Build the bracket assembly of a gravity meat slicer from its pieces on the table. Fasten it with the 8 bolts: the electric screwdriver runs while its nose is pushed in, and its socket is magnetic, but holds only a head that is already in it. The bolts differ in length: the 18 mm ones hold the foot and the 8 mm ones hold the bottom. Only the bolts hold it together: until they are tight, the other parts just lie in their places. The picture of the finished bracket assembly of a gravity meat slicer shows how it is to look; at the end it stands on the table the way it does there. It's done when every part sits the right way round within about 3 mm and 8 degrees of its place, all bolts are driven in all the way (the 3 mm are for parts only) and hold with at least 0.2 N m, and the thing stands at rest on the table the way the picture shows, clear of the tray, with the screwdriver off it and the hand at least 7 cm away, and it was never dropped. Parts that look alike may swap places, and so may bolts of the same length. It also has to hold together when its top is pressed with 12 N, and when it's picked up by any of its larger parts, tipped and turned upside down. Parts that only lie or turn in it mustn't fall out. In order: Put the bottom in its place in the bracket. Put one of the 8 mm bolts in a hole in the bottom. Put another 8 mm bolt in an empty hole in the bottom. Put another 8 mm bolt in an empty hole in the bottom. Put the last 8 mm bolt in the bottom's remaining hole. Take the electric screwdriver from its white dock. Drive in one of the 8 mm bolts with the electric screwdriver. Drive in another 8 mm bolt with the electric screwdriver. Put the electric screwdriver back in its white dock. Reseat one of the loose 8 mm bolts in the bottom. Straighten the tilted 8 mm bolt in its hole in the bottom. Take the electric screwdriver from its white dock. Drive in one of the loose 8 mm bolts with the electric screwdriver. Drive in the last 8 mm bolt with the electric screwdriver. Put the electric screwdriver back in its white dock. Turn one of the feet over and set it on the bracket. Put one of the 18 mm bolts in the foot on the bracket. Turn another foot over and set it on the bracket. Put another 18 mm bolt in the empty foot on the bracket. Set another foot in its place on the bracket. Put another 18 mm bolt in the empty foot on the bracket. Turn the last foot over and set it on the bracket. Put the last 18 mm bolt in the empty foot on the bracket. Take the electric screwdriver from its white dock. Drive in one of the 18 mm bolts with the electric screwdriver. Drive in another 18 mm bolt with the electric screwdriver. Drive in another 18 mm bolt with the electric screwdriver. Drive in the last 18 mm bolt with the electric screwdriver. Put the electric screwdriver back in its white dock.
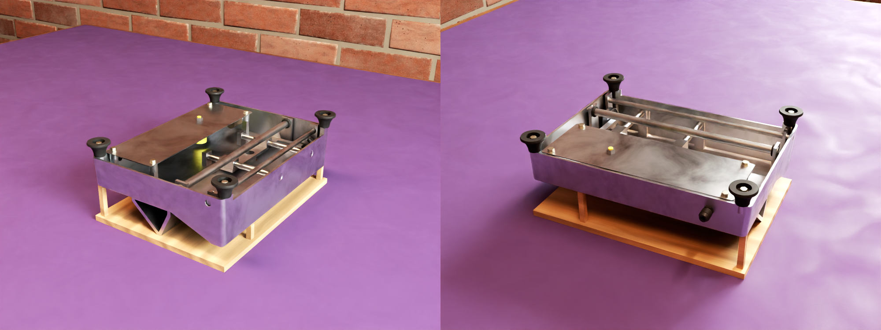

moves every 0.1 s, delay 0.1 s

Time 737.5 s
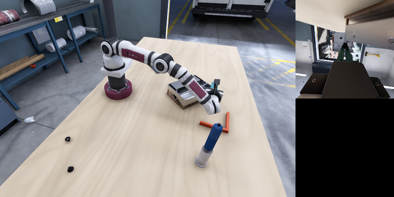C541 R596625422540517590409499540005

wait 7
R500501500
hold
R500500500
hold
hold
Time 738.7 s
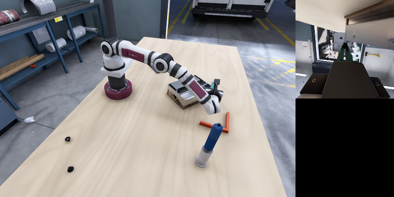C541 R596625422540517590409499541005

R500500500500500500514
R500500500500500500505
hold
R500500500500500500494
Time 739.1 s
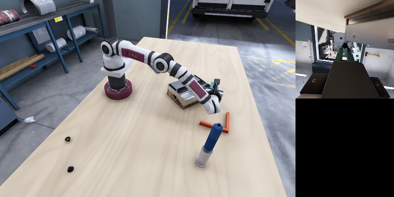C541 R596625422540517590409499541019

R500500500500500500495
hold
hold
hold
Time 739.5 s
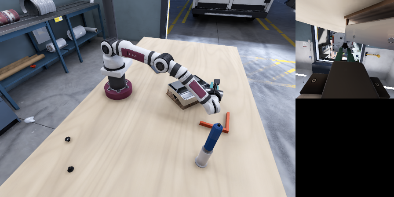C541 R596625422540517590409499541011

hold
hold
hold
hold
